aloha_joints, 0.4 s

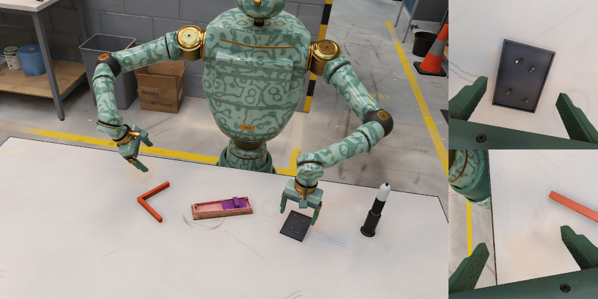R joints 61 70 -67 98 140 -106 -36, 379 -335 865, -34 41 -85, 94 13 -31, 98. L joints 75 41 -84 93 102 -97 65, 505 214 814, 0 0 -100, -30 -95 1, 94. Torso joints 298. Base. Camera 1409 75 1739, -79 -10 -61, -16 99 5
[1.311, 0.708, -1.469, 1.616, 1.772, -1.698, 1.127, 0.85, 1.056, 1.217, -1.165, 1.719, 2.452, -1.843, -0.637, 0.89, 0.298, 0.000, 0.000, 0.000]

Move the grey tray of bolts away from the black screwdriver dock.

[1.268, 0.699, -1.473, 1.583, 1.716, -1.656, 1.079, 0.85, 1.057, 1.218, -1.165, 1.722, 2.453, -1.844, -0.633, 0.89, 0.298, 0.000, 0.000, 0.000]
